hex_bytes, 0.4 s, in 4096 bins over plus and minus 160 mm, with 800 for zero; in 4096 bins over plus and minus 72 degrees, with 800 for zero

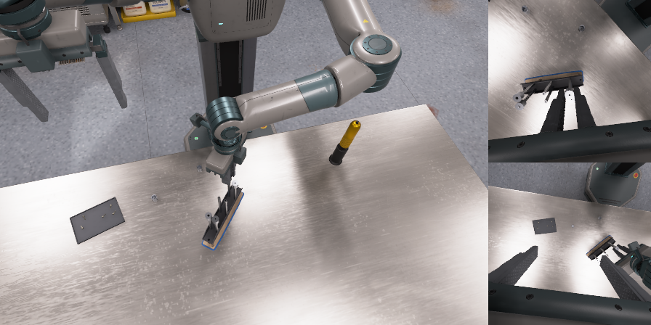R -281 423 358, 0 100 0, 97 0 25, 128. L -22 739 380, 1 100 0, 43 0 90, 18. Camera 922, 2 87 50, 100 -3 0

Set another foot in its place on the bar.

80080080080080080000080180687D800800800FFF
